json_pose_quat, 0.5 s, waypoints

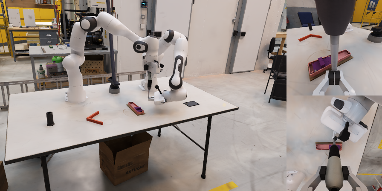R 456 110 284, 0 0 -100, 100 0 0, 30. L 462 116 93, -50 -84 -20, -86 51 0, 2. Camera 1811 -701 746, -81 45 -37, 47 88 5
{"right": {"position": [0.456, 0.110, 0.284], "rotation": [0.001, 0.706, 0.708, -0.003], "gripper": 0.030}, "left": {"position": [0.462, 0.116, 0.093], "rotation": [0.549, 0.383, -0.673, 0.315], "gripper": 0.002}}

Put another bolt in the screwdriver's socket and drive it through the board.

{"right": {"position": [0.456, 0.110, 0.283], "rotation": [0.000, 0.707, 0.707, -0.002], "gripper": 0.020}, "left": {"position": [0.462, 0.115, 0.094], "rotation": [0.594, 0.361, -0.633, 0.341], "gripper": 0.000}}
